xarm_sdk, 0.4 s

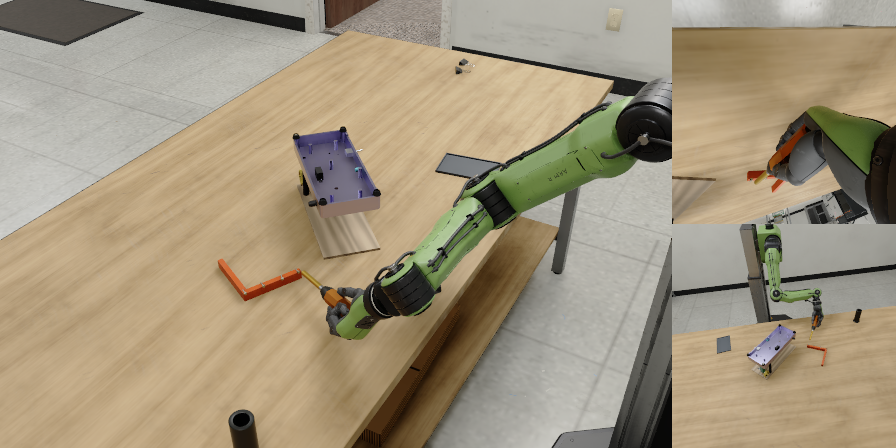R 338 -578 60, -36 -91 -22, 52 0 -85, 19, tips 15 29 124, 23 62 125, 6 65 124, -10 43 56. Base. Camera 1079 61 937, -62 -53 -58, -63 77 -4
arm.set_servo_cartesian([337.9, -578.0, 60.0, -104.3, 28.3, 151.2])
arm.set_gripper_position(170)
arm.move_thumb(15.2, 29.3, 124.2)
arm.move_index(22.7, 61.7, 125.3)
arm.move_middle(5.7, 65.3, 124.3)
arm.move_ring(-9.9, 42.8, 55.6)
base.move(0.0, 0.0, 0.0)

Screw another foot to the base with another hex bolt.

arm.set_servo_cartesian([337.7, -577.8, 60.7, -104.5, 28.3, 151.1])
arm.set_gripper_position(39)
arm.move_thumb(16.0, 56.2, 114.2)
arm.move_index(20.8, 46.6, 119.6)
arm.move_middle(5.9, 48.4, 115.5)
arm.move_ring(-9.9, 42.3, 55.7)
